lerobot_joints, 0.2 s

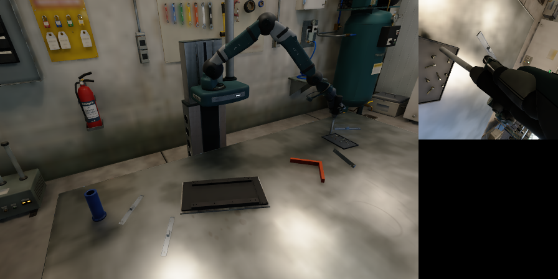R joints -51 47 95 -10 -91, 524 509 154, 85 9 -52, -34 85 -41, 0, tips 65 96 78, 21 42 81, 6 36 73. Torso joints 645. Base. Camera 1212 -543 600, -81 35 -47, 42 91 -5
{"j1.pos": -50.5, "j2.pos": 46.6, "j3.pos": 95.0, "j4.pos": -10.2, "j5.pos": -91.4, "grip.pos": 0, "thumb_x.pos": 65.1, "thumb_y.pos": 96.5, "thumb_z.pos": 77.6, "index_x.pos": 21.5, "index_y.pos": 41.9, "index_z.pos": 81.0, "middle_x.pos": 5.6, "middle_y.pos": 36.3, "middle_z.pos": 73.0, "t1.pos": 645.4, "forward.pos": 0.0, "left.pos": 0.0, "turn_left.pos": 0.0}

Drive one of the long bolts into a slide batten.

{"j1.pos": -51.3, "j2.pos": 48.4, "j3.pos": 91.4, "j4.pos": -8.8, "j5.pos": -91.1, "grip.pos": 0, "thumb_x.pos": 64.1, "thumb_y.pos": 95.9, "thumb_z.pos": 79.4, "index_x.pos": 21.7, "index_y.pos": 40.6, "index_z.pos": 73.6, "middle_x.pos": 5.2, "middle_y.pos": 38.4, "middle_z.pos": 64.0, "t1.pos": 645.5, "forward.pos": 0.0, "left.pos": 0.0, "turn_left.pos": 0.0}
